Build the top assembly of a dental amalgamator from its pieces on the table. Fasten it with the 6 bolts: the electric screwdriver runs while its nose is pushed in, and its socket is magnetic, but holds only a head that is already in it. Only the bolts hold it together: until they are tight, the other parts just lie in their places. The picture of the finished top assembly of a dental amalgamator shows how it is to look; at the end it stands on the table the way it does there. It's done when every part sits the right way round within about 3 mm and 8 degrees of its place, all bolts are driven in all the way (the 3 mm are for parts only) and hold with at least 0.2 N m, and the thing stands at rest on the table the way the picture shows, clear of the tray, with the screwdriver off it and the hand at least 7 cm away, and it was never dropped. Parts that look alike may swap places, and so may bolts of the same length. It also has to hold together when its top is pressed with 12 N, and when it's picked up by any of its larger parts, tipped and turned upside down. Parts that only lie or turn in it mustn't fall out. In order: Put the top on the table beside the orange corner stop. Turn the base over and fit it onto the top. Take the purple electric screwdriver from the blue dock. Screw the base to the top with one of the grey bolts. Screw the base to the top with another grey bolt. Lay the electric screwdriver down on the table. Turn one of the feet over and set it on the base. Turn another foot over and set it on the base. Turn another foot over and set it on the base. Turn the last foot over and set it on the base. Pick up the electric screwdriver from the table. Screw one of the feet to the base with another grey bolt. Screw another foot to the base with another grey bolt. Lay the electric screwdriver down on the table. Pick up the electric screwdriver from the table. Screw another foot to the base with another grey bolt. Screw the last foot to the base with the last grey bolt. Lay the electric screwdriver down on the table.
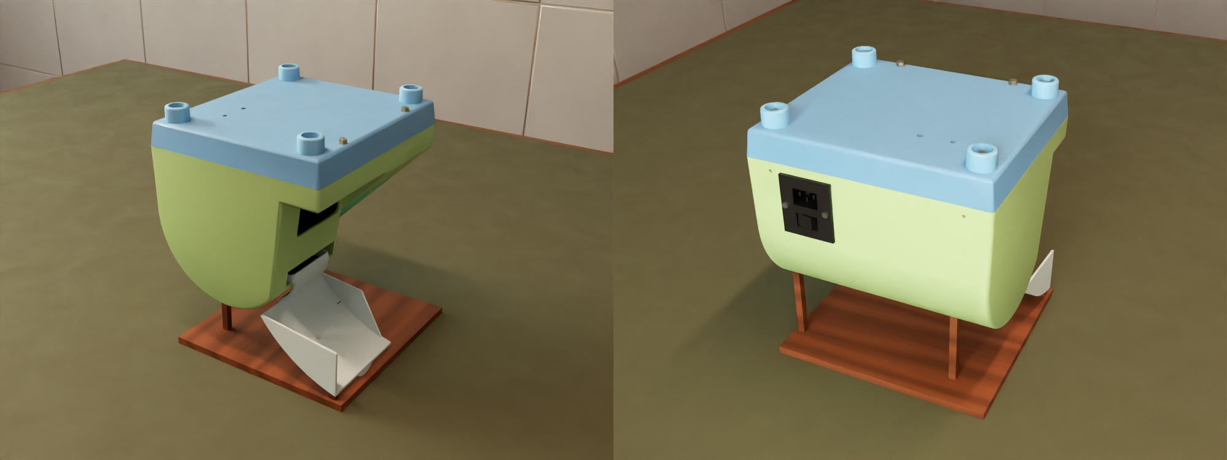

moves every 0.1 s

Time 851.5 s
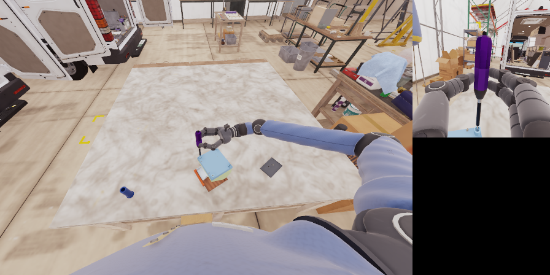C551 R490649364407496464464499593024t500476676i515523677m485522678e654606323 E496551

hold
hold
hold
hold
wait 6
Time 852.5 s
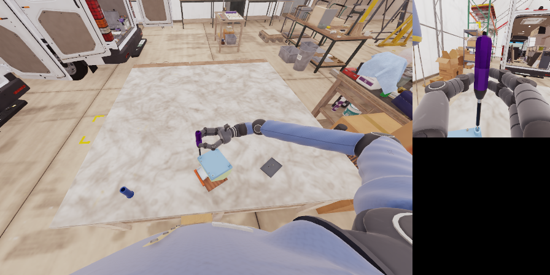C551 R490649364407496464464499593024t500476676i515523677m485522678e654606323 E496551

hold
hold
hold
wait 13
R498500499
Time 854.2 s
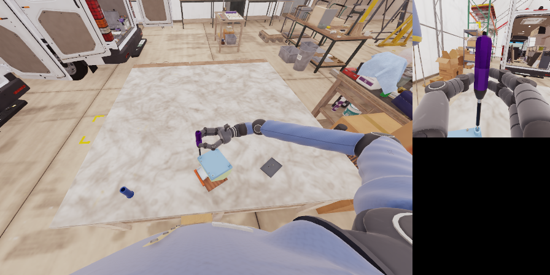C551 R490649364407496464464499593024t500476676i515523677m485522678e654606323 E496551

R498502499
R498504498
R499503498
R499502499
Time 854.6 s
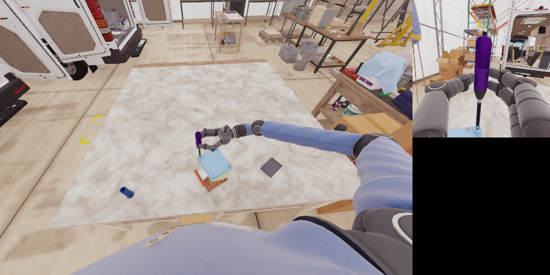C551 R490651364407496464464499593024t500476676i515523677m485522678e653607323 E496551

R499501499
R499501499
R499500499
R499500499
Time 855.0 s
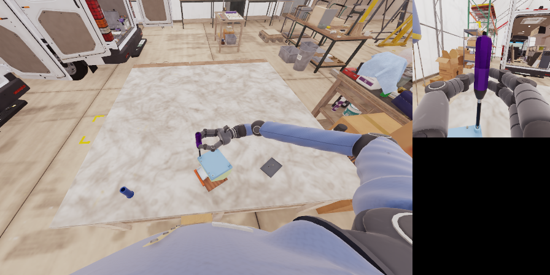C551 R490652364407496464464499593024t500476676i515523677m485522678e653608323 E496551

R498500499
R498500499
R499500498
R500500498
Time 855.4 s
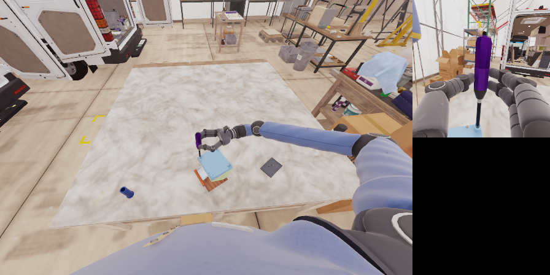C551 R490652364407496464464499593024t500476676i515523677m485522678e653608323 E496551

R500500498
R500500499
R500501499
hold
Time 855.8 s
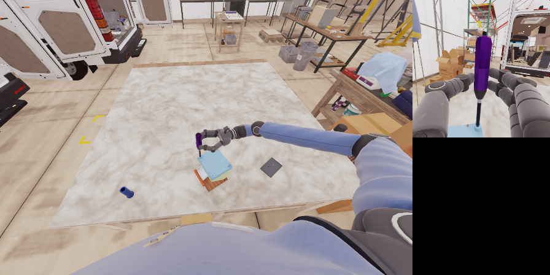C551 R490653364407496464464499593024t500476676i515523677m485522678e653608323 E496551

R499500498
R499500498
R499501499
R499501499
R499498499
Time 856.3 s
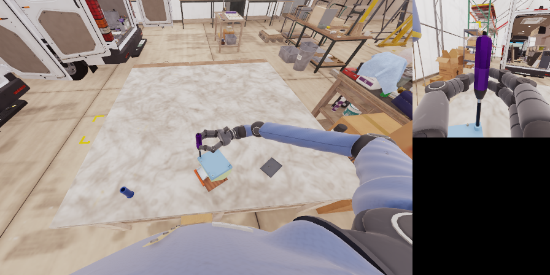C551 R490654364407496464464499593024t500476676i515523677m485522678e652608323 E496551

hold
hold
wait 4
R499499498
hold
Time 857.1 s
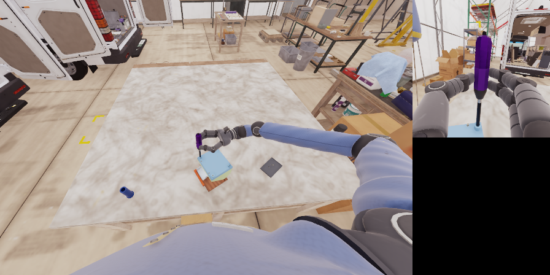C551 R490654364407496464464499593024t500476676i515523677m485522678e653608323 E496551

hold
R499499499
hold
hold
hold
hold
hold
hold
hold
hold
hold
Rm500475490
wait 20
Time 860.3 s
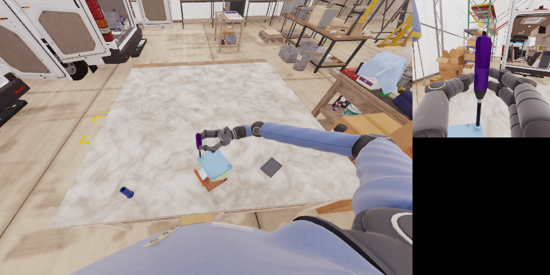C551 R490654364407496464464499593024t500476676i515523677m485522678e653608323 E496551

hold
hold
hold
Ri500478491
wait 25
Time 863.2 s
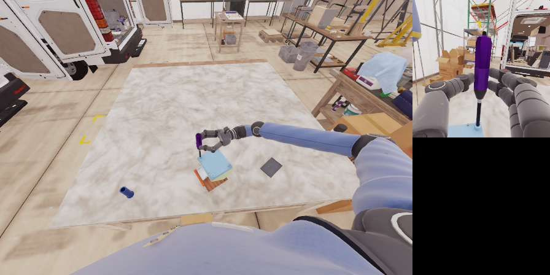C551 R490654364407496464464499593024t500476676i515523677m485522678e653608323 E496551

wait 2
R499500499
hold
R499501499
hold
R499501498
R499501498
R499501499
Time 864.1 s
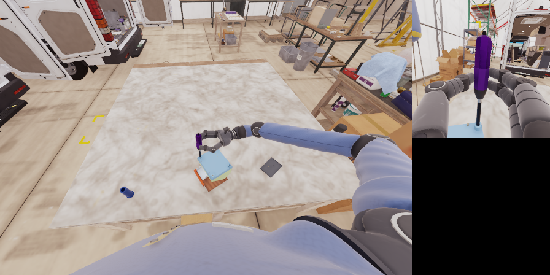C551 R490654364407496464464499593024t500476676i515523677m485522678e652609323 E496551

R499501499
hold
R499502499
hold
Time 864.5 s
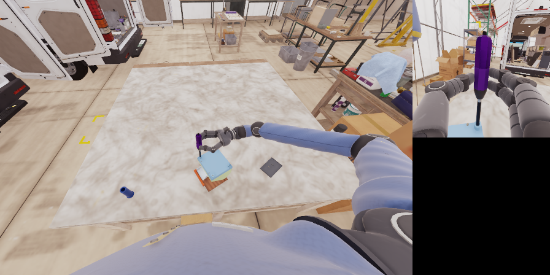C551 R490654364407496464464499593024t500476676i515523677m485522678e652609323 E496551

hold
hold
R499501498
hold
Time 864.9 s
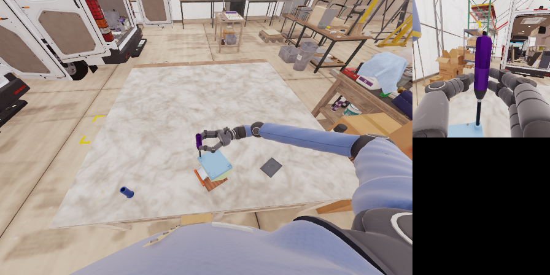C551 R490654364407496464464499593024t500476676i515523677m485522678e652609323 E496551

hold
hold
R499502499
hold
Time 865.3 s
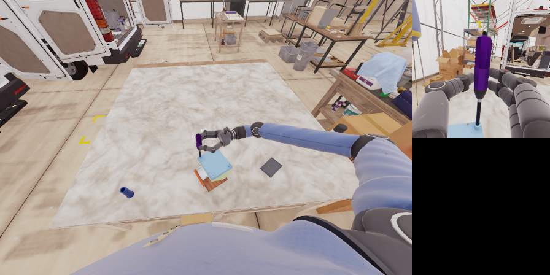C551 R490655364407496464464499593024t500476676i515523677m485522678e652609323 E496551

R499501498
hold
hold
R499502499
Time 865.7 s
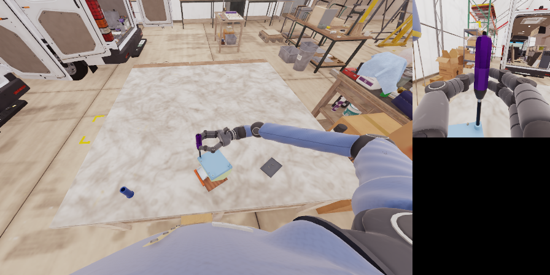C551 R490655364407496464464499593024t500476676i515523677m485522678e652609323 E496551

hold
hold
hold
hold
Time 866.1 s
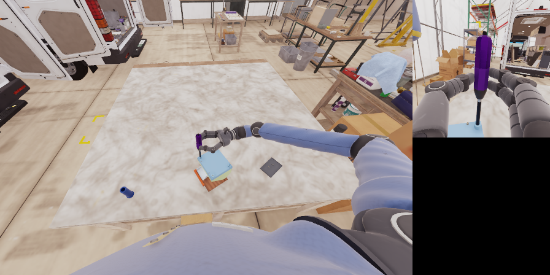C551 R490655364407496464464499593024t500476676i515523677m485522678e652609323 E496551

hold
hold
Re484570459
hold
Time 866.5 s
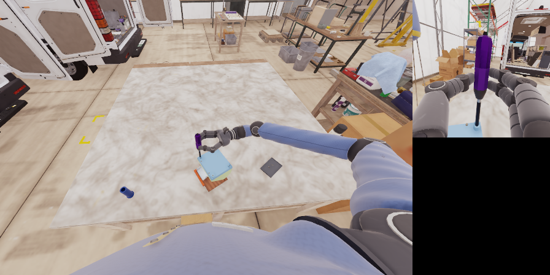C551 R489655364407496464464499593024t500476676i515523677m485522678e651613322 E496551

R502502497
R504502498
R501502498
R498502499
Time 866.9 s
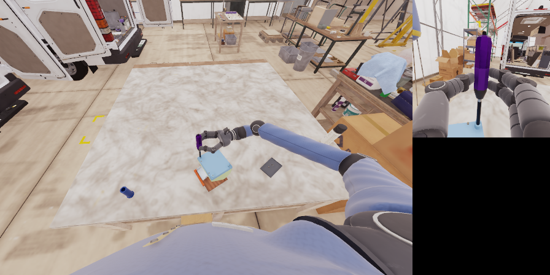C551 R490655364407496464465499593023t500476676i515523677m485522678e648627313 E496551

hold
R499502499
hold
R500502498
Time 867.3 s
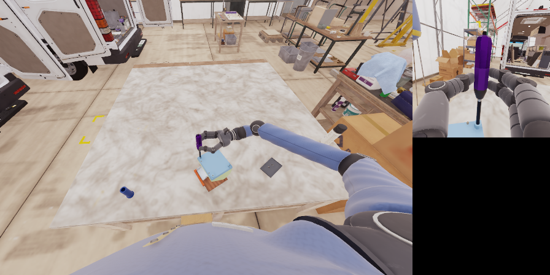C551 R490656364407496464464499593023t500476676i515523677m485522678e648627313 E496551

R499503498
hold
hold
hold
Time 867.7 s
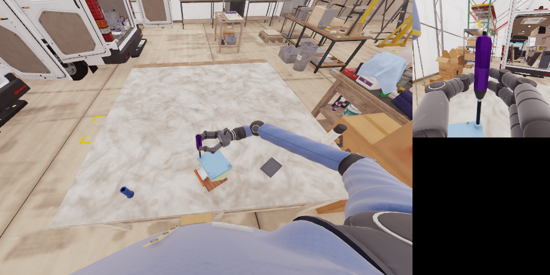C551 R490656364407496464464498593023t500476676i515523677m485522678e648627314 E496551

hold
R500503499
hold
hold
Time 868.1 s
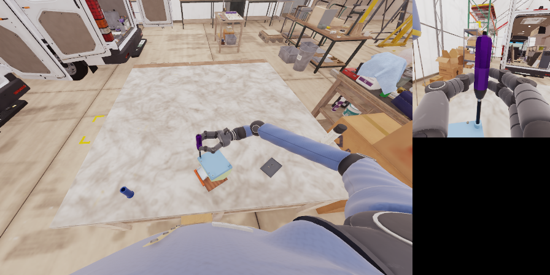C551 R490656364407496464464499593023t500476676i515523677m485522678e648627314 E496551

hold
hold
R499503498
hold
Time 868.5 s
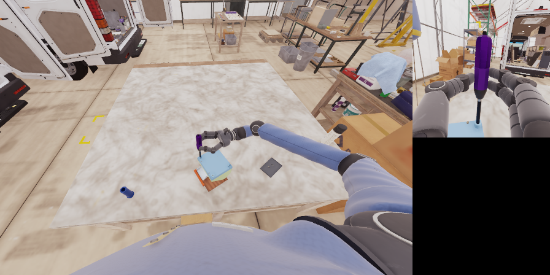C551 R490656364407496464464499593023t500477676i515524678m485523679e648627314 E496551

hold
Rt500526489i500474490m500472488
hold
Rt500527488
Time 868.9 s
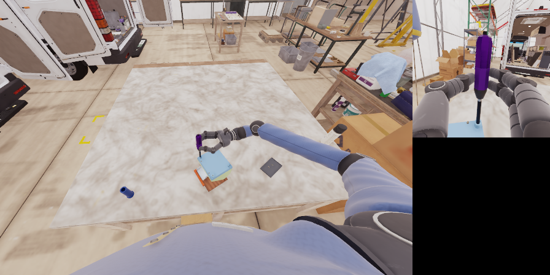C551 R490656364407496464464499593024t500477676i515523678m485523678e647627314 E496551

R499503498i500476491m500474489
Rt500528487
hold
hold
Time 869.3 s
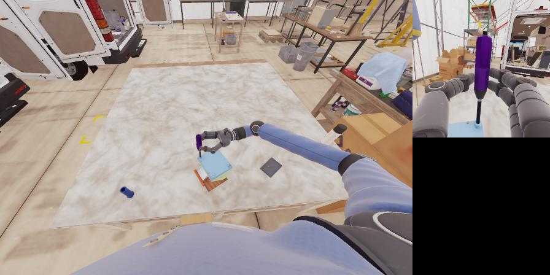C551 R490656364407496464464499593024t500477676i515523678m485523678e647627314 E496551

hold
hold
hold
hold
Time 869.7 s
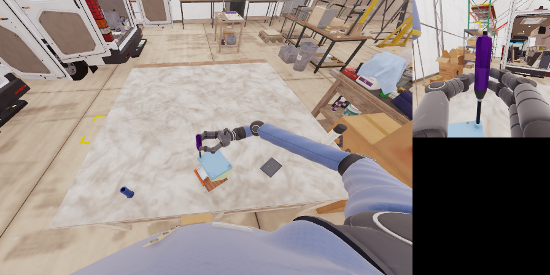C551 R490656364407496464464499593024t500477676i515523678m485523678e647627314 E496551

hold
hold
Re471557471
hold
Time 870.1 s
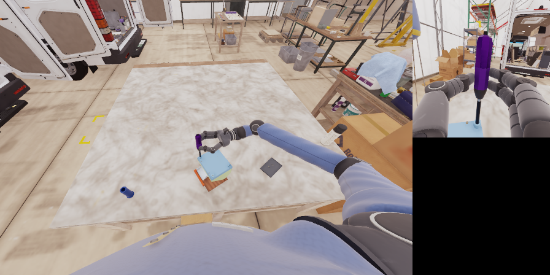C551 R490656365407496464464499593024t500477676i515523678m485522678e645631312 E496551

R501503497500500500500
R501502497
R501501497502500501500
R503501495503500503500
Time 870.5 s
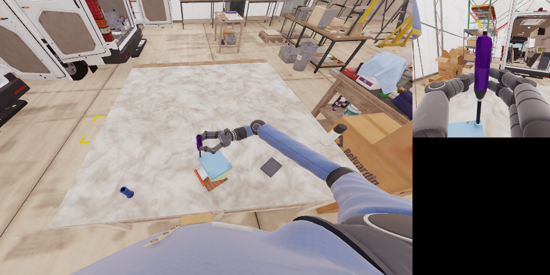C551 R491656364407495465465496594023t500477676i515523678m485522678e641641306 E496551

R505500493505500505500
R506501491507499507500
R508502489508499508500
R509504488508500508500
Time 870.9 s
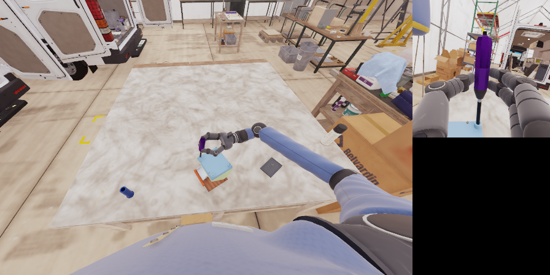C551 R494656360408489463465483592023t500477676i515523678m485522678e643641303 E496551

R510505488508500509500t500528488
R510505489509500509500
R509506489509500509500
R509507489509500509500i500476490
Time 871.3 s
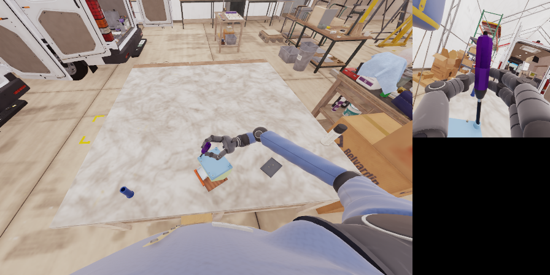C551 R499658357409481462469467589024t500477676i515523678m485523678e645641300 E496551

R509507489508500508500
R508505489507500507500
R507501492504500505500
R504497494502500502500i500478491
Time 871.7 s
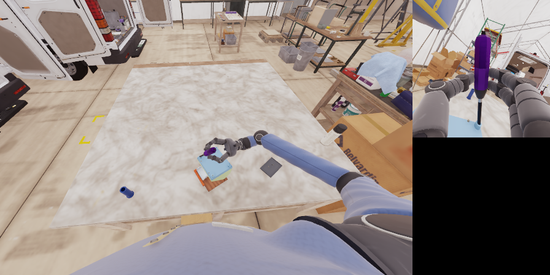C551 R502659353411476460473457586024t500476676i515522677m485522678e646640299 E496551

R503493495
R503488494t500529487
R503487494500499500500
R502490495
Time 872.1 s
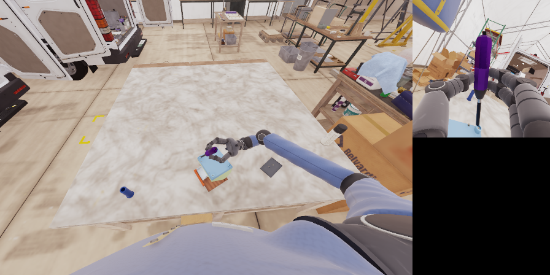C551 R504655351412477460472456586024t500476677i515522677m485522678e649638297 E496551

R501493497
hold
hold
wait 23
Ri500478492
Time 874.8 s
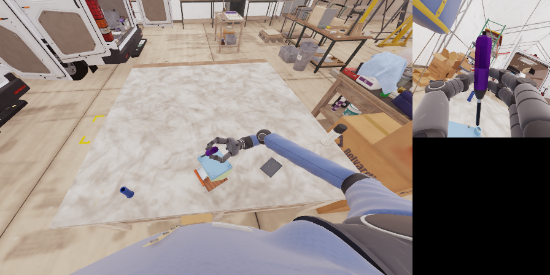C551 R504654351412477460472456586024t500476677i515522677m485522678e649638297 E496551

hold
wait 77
Rm500475490
R499496499
R499494499500500499500
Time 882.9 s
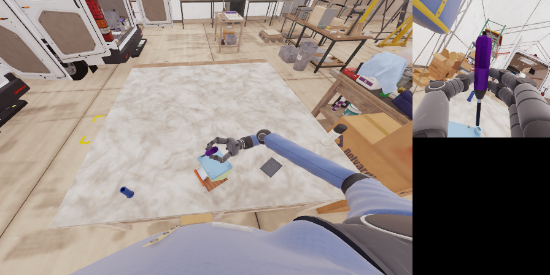C551 R504654351412476459472456586024t500476677i515522677m485522678e649638297 E496551

R501490500501501497500
R504487502503501495500
R510486505505501492500
R516486508506501488500
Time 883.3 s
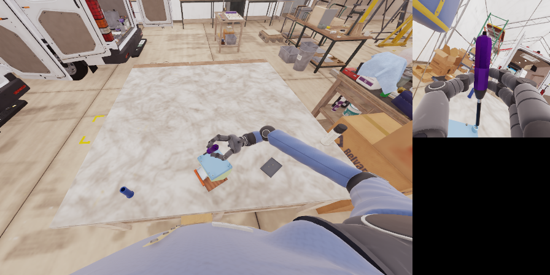C551 R506650353410485460470455584024t500476677i515522677m485522678e653634297 E496551

R524490512508501485500
R531493516510501482500
R537500519511501480500
R540505521512500480500e521452513
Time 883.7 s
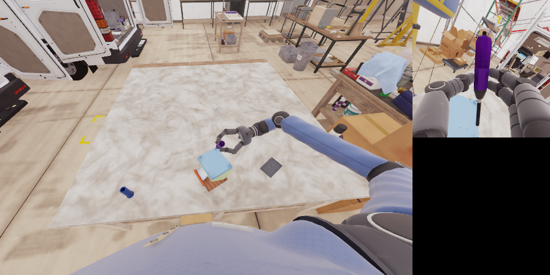C551 R519649359409513462460453579024t500476677i515522677m485522678e663617300 E496551

R541511522512500481500
R540516522511499481500
R539521521510499482500
R538524522510499482500
